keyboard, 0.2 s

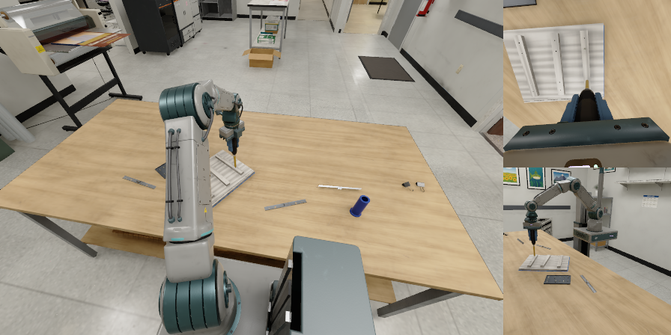R -84 615 711, -1 100 0, 66 0 75, 29. Base. Head -80 47. Camera 784, 0 73 68, 100 0 0

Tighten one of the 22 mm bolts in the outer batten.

> r1 x10
